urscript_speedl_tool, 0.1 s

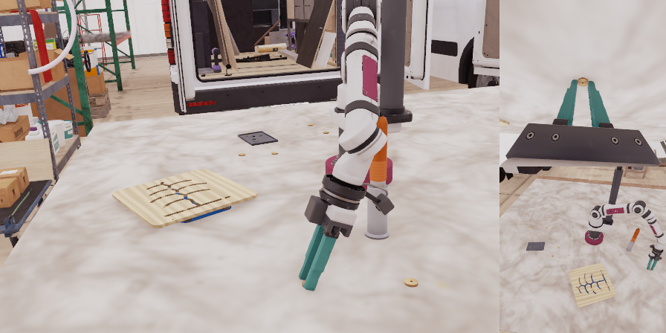R 70 429 712, -37 93 -6, 16 0 -99, 21. Camera 443, -2 31 95, 100 6 0

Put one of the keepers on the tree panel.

speedl(in_tool([-0.029, -0.035, -0.033, 0.00, 0.00, 0.00]), a=5)
rq_move(204)
